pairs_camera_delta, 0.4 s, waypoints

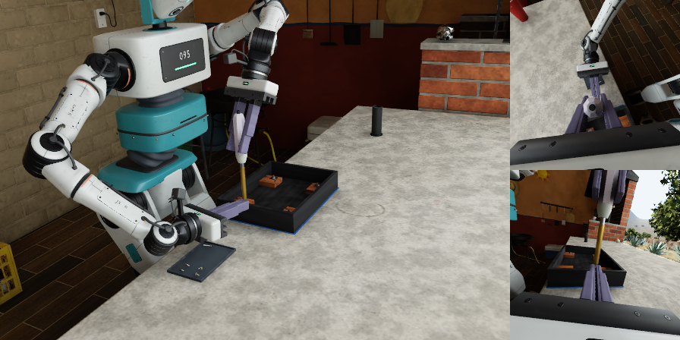R -32 89 1266, 67 -23 70, 74 21 -64, 2. L -43 -55 1206, -24 97 4, -74 -21 63, 28. Base. Camera 637, -5 -93 -38

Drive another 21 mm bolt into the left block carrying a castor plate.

R: position x=+0 y=-2 z=+0 rotation rx=+0.1 ry=+0.0 rz=-0.2 grip=-2 | L: position x=+1 y=+7 z=+2 rotation rx=-0.1 ry=+0.0 rz=+0.1 grip=-28 | base forward=+0 left=+0 turn_left=+0.0
